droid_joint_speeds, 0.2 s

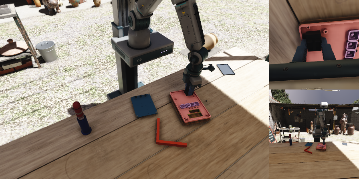R joints 6 39 13 114 -17 28 -53, 522 37 51, 1 1 -100, 95 -31 1, 29. Torso joints 505. Base. Camera 940 -530 688, -63 35 -69, 50 87 -2

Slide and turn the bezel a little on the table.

[-0.01, 0.03, -0.03, 0.01, -0.03, -0.05, 0.00, 1.00, 0.000, 0.000, 0.000, 0.00]
